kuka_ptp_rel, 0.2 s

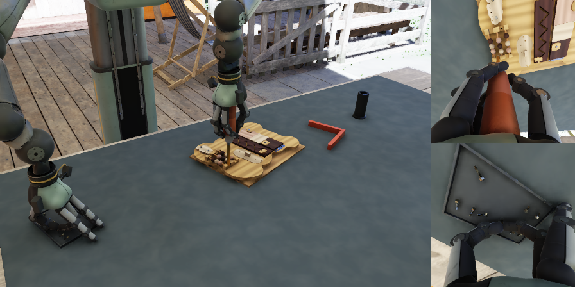R joints 39 41 -44 56 -72 -31 32, 537 -408 3, 1 2 -100, 61 79 2, 0, tips 0 -9 127, 23 94 136, 0 6 128, -23 94 136. L joints 83 16 -106 81 -75 -6 66, 541 81 141, 1 6 -100, 0 100 6, 27, tips 0 15 144, 23 0 146, 0 -29 147, -23 -1 146. Torso joints 837. Base. Camera 1332 -454 644, -74 45 -50, 52 85 0

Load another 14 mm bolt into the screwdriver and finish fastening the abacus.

R: PTP_REL {A1 0.12, A2 0.80, A3 0.64, A4 2.14, A5 -1.94, A6 -0.35, A7 1.89}
L: PTP_REL {A1 0.00, A2 0.08, A3 0.01, A4 0.16, A5 0.00, A6 -0.06, A7 0.07}
L: GRIP(12.0)
